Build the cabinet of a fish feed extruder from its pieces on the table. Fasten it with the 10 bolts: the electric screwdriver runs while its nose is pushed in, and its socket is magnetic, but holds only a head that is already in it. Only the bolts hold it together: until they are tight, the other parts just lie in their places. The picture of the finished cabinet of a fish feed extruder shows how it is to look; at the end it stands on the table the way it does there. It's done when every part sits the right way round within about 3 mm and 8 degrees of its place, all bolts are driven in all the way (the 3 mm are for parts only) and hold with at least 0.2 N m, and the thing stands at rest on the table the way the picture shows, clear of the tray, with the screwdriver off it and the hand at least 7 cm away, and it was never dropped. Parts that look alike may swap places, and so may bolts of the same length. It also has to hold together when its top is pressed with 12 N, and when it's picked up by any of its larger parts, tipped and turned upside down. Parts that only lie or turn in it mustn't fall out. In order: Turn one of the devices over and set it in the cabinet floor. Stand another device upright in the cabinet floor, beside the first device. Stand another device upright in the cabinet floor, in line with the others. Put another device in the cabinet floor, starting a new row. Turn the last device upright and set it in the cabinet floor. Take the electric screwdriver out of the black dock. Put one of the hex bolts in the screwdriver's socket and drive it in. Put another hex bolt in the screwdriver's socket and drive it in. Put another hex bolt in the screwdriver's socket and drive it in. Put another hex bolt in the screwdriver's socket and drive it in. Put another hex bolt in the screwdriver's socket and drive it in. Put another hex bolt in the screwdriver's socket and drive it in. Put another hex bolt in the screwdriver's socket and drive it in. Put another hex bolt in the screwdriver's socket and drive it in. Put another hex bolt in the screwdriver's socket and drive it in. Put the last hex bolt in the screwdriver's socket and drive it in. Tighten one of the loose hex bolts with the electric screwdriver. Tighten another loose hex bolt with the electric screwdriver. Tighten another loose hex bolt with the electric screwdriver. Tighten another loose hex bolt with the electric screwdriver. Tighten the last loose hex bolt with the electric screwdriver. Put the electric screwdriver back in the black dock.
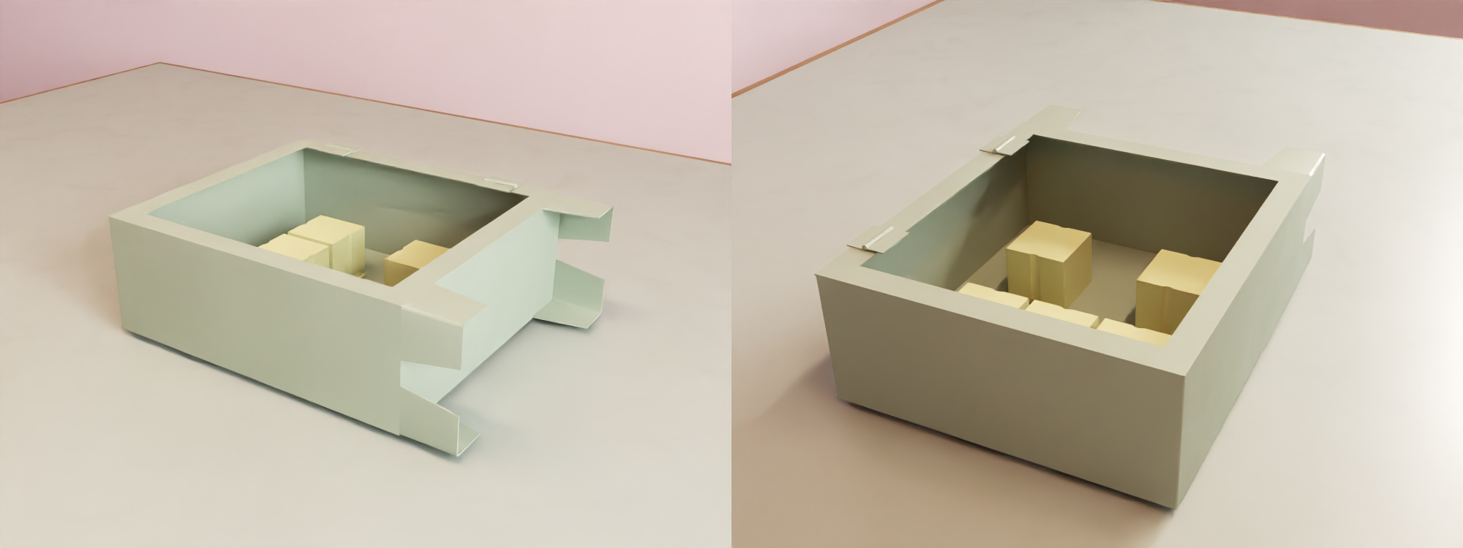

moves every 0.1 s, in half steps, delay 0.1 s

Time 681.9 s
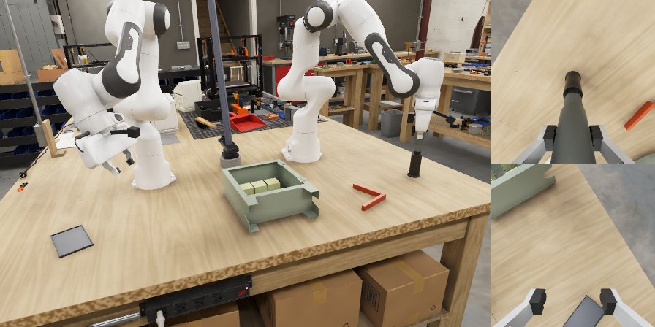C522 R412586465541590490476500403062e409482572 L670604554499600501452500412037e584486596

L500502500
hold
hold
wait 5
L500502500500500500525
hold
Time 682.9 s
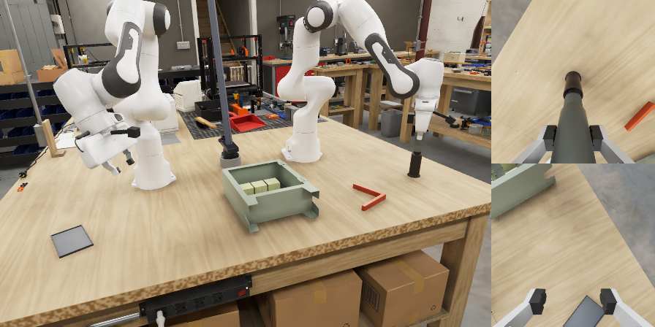C522 R412586465541590490476500403062e409482571 L670605554499600501452500412037e584486596

hold
hold
L500498500
L500494500
L500486500
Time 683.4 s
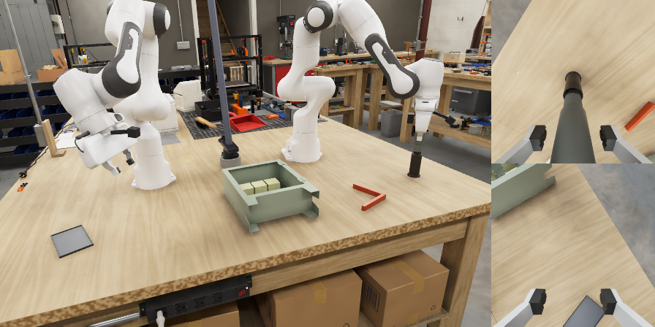C522 R412586465541590490476500403062e409482572 L670605554499600501452501412062e584486596

L502474499
L502462499
L499448498
L498444501e540492621
L500448503
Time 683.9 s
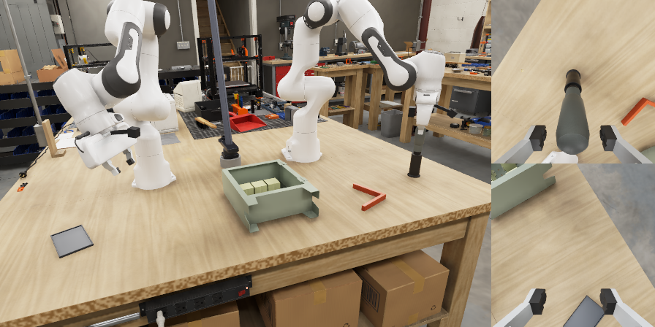C522 R412586465542590490477500403062e409482571 L670597553500600501452501412062e587484609

L498456501
L500468500
R500500500 L500480500
hold
L500496500
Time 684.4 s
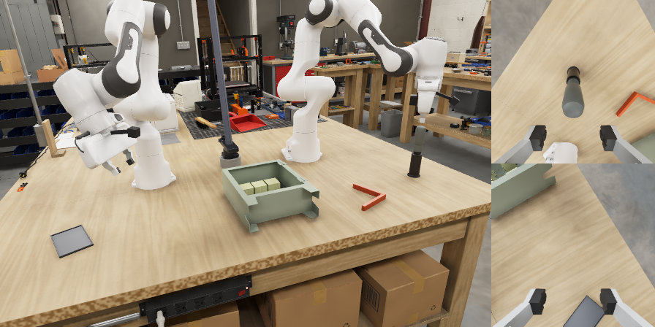C522 R412586465542590490477500403062e409482571 L670587554500600501452501412062e591484626

R500500500
L500500500
hold
hold
hold
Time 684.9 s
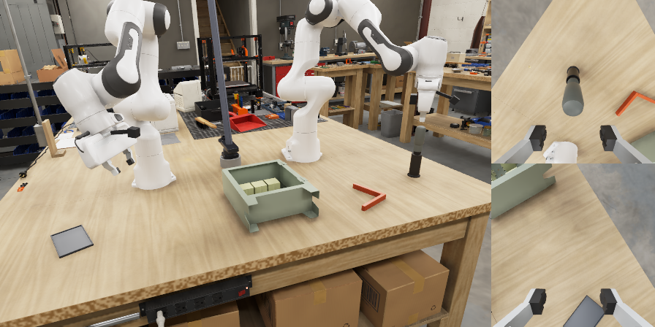C522 R412586465541590490476500403062e409482571 L670586554499600501452500412062e591484626

hold
hold
hold
hold
hold
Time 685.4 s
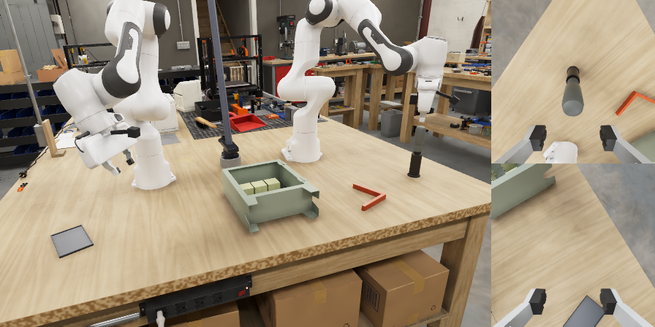C522 R412586465541590490476500403062e409482571 L670586554499600501452500412062e591484626

done
